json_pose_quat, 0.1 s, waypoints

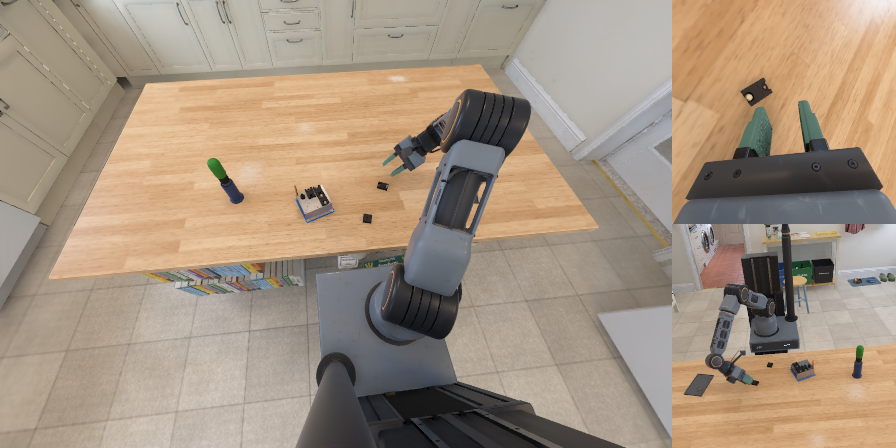R 517 -89 61, -3 68 -73, 67 56 49, 36. Base. Camera 4 159 654, 47 -5 -88, -11 -99 0
{"arm": {"position": [0.517, -0.089, 0.061], "rotation": [0.142, -0.329, -0.871, -0.335], "gripper": 0.036}, "base": [0.000, 0.000, 0.000]}

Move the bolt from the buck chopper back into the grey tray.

{"arm": {"position": [0.503, -0.087, 0.063], "rotation": [0.213, -0.429, -0.791, -0.381]}}
